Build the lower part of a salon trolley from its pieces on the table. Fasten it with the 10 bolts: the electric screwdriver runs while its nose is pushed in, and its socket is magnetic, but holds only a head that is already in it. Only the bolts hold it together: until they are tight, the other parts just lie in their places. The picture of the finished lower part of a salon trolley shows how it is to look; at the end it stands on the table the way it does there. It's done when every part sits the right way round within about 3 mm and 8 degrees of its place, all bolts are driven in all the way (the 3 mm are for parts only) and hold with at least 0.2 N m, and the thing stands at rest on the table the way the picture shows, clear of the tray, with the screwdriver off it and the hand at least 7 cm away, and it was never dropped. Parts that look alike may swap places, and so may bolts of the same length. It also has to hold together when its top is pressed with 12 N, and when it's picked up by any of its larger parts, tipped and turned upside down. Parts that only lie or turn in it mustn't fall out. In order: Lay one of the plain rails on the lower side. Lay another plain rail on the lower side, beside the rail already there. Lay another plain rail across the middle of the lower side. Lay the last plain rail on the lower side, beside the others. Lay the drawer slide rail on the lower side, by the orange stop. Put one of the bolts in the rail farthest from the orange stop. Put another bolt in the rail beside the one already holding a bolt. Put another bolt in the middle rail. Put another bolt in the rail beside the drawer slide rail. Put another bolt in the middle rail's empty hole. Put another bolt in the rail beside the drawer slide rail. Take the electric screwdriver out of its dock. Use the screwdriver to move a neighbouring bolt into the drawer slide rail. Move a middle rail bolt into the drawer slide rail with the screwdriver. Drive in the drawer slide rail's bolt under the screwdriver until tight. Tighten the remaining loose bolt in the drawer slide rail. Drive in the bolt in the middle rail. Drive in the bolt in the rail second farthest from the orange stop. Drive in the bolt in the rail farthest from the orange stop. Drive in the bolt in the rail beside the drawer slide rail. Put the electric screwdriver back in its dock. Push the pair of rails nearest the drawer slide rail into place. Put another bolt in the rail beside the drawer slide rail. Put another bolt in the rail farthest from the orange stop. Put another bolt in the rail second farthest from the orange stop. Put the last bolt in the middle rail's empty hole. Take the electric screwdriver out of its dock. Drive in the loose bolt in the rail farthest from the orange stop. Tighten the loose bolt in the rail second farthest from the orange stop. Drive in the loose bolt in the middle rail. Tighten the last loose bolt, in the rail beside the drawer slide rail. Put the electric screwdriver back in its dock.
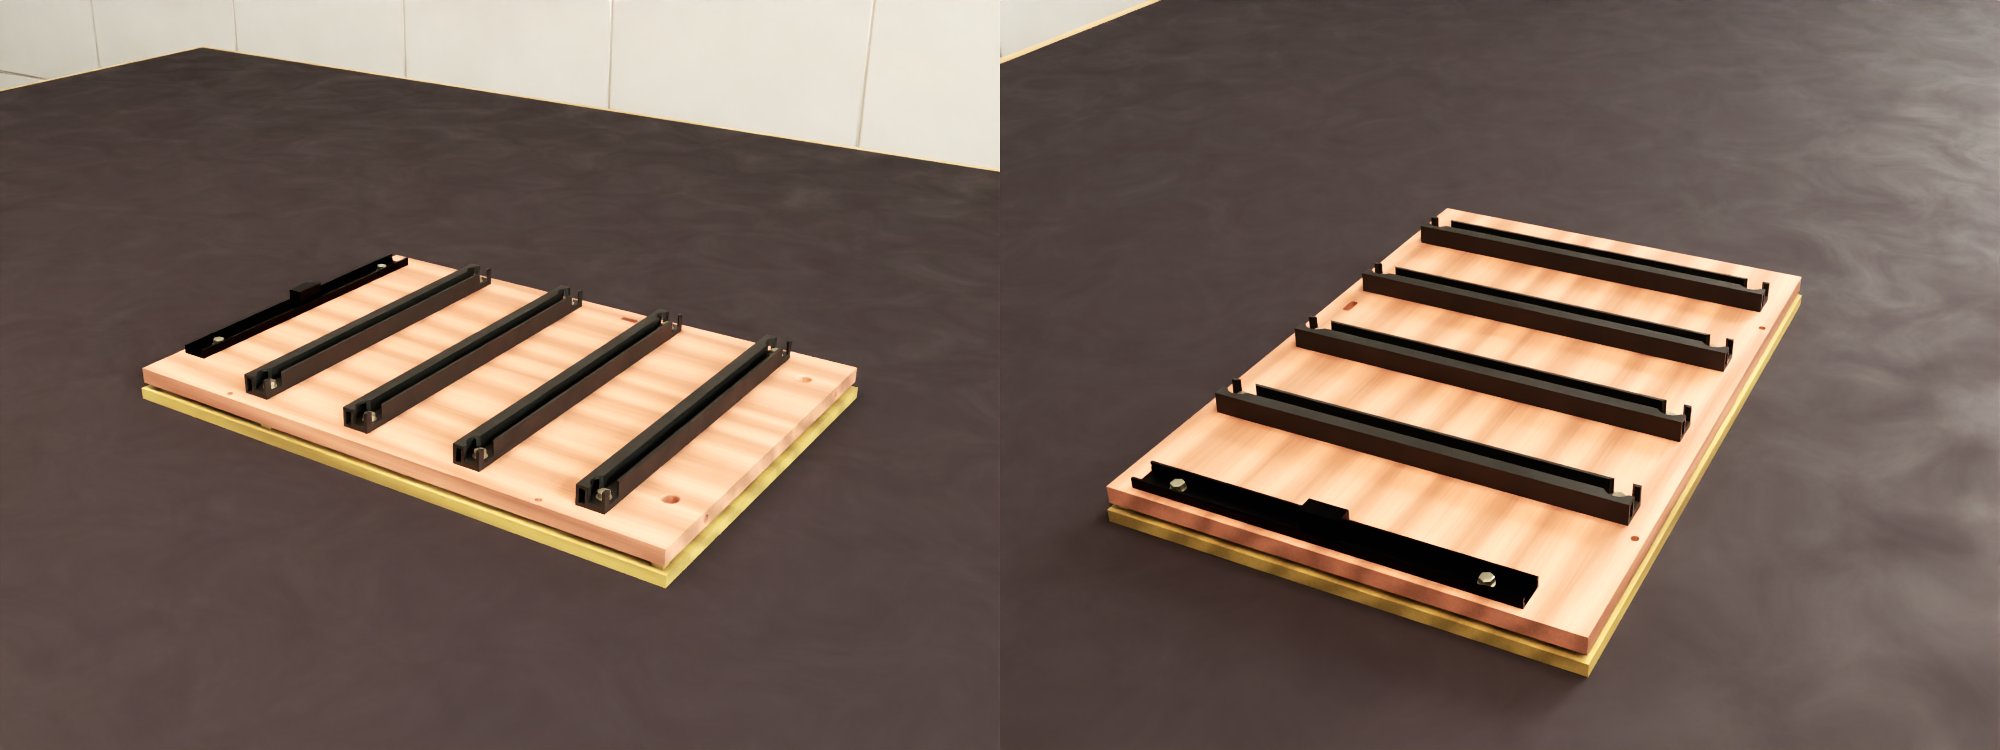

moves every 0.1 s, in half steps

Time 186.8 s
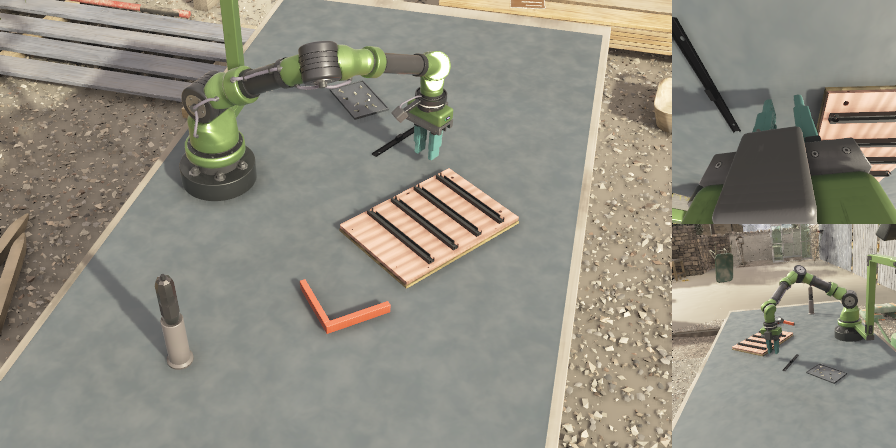C541 R546794645499600500573501431029e488709602

R491500513
R484500528
R475498541500502500500
R467498550e502492512
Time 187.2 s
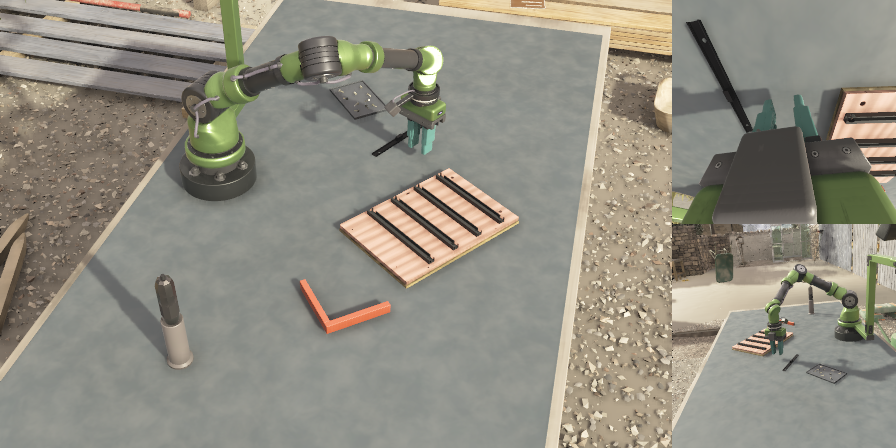C541 R542794651499600500572500431029e488708604

R462500554
R462504554
R462502554
R469504547
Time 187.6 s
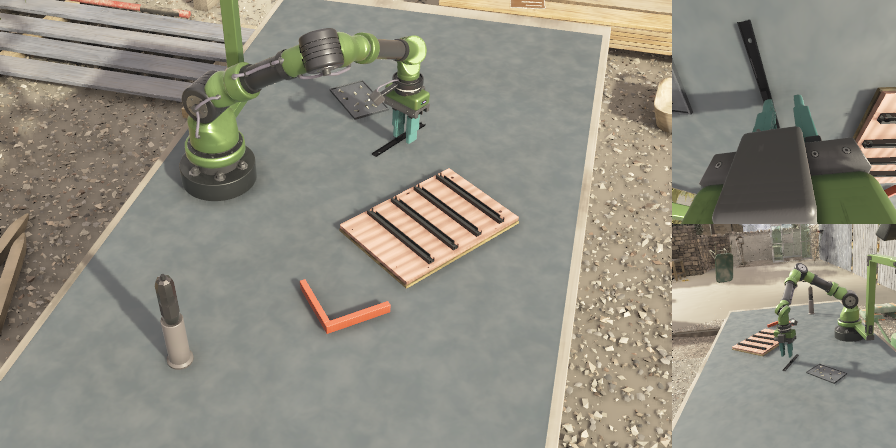C541 R533795663499600499572500431029e489706607

R476508537
R486516521500502500500
R492520509
R497518503e507514496
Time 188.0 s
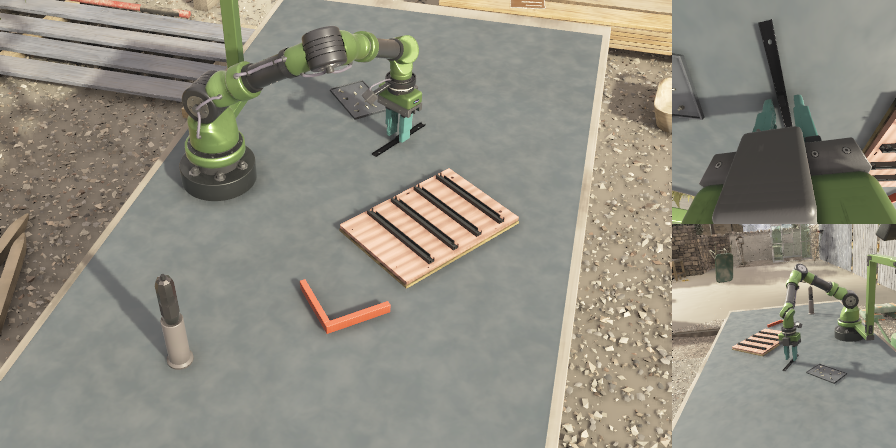C541 R531798667499600499571500430029e490706610

R499514503
hold
hold
R502500499500500500472
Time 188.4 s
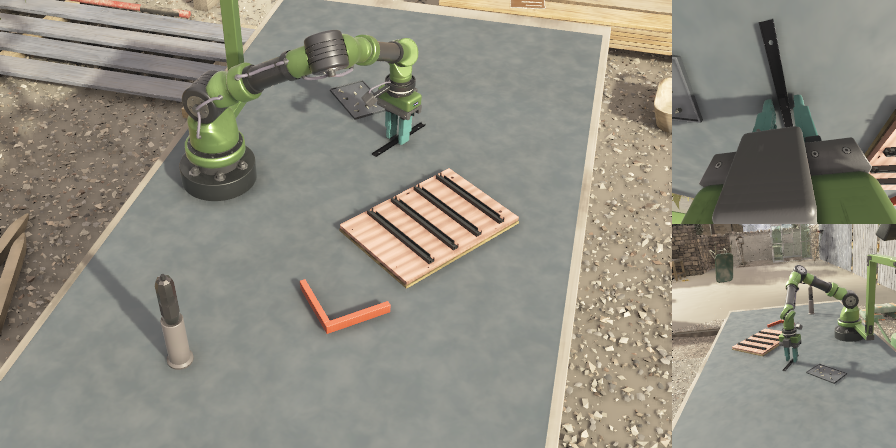C541 R531799667499600499571500430029e491708610

hold
hold
hold
hold
